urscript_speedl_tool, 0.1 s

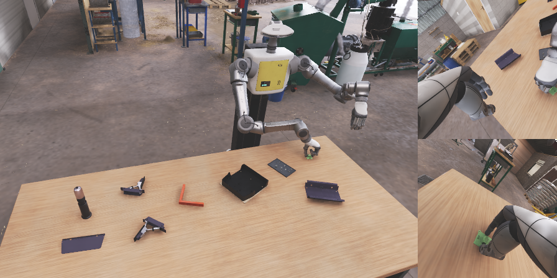R 706 1116 1403, 0 100 0, 100 0 3, 13, tips 15 30 134, 16 72 136, 7 47 80, -11 44 72. L 911 875 1400, 0 100 0, 15 0 99, 22, tips 15 -32 134, 25 -70 135, 7 -70 135, -12 -70 132. Base. Camera 1892, 2 58 81, 100 -4 0

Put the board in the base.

speedl(in_tool([0.000, 0.000, 0.000, 0.00, 0.00, 0.00]), a=5) # right
rq_move(243) # right
set_thumb([0.002, 0.010, 0.000]) # right
set_index([0.003, -0.010, 0.001]) # right
set_middle([0.000, 0.000, 0.000]) # right
set_ring([0.000, 0.000, 0.000]) # right
speedl(in_tool([0.000, 0.000, 0.000, 0.00, 0.00, 0.00]), a=5) # left
rq_move(202) # left
set_thumb([0.000, 0.000, 0.000]) # left
set_index([0.000, 0.000, 0.000]) # left
set_middle([0.000, 0.000, 0.000]) # left
set_ring([0.000, 0.000, 0.000]) # left
set_base([0.000, 0.000, 0.00])
